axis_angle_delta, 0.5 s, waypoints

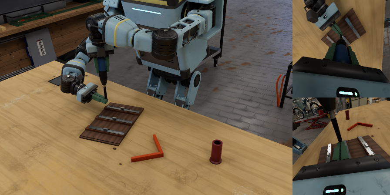R 427 -29 106, -25 94 -24, 97 26 0, 2. L 424 -24 267, 0 1 -100, -82 57 1, 35. Base. Camera 1262 930 836, -66 -56 -50, -63 78 -3

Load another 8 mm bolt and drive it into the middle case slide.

right position: 0.2 -0.3 0.1; rotation: 0.91 0.24 0.33 0.1; gripper: 0.0
left position: 0.0 0.0 0.0; rotation: -0.45 -0.88 0.15 0.1; gripper: 0.0
